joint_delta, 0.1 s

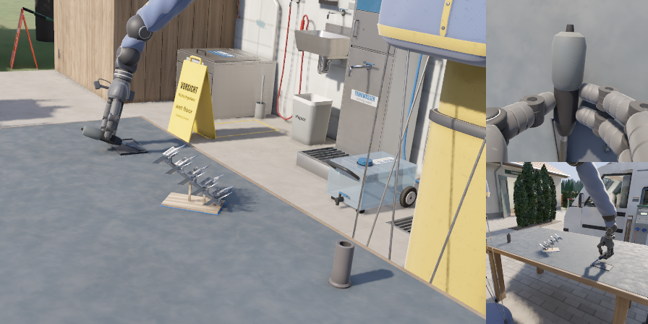R joints 60 75 -106 67 -24 21 -157, 635 -832 62, 34 21 -92, -29 -91 -31, 24, tips 0 -24 176, 15 22 178, -15 21 177. Torso joints 947. Base. Camera 1360 998 657, -54 -78 -32, -84 54 8

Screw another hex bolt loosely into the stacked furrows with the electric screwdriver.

R513504498530477434508485t500519493i500483493m500487496
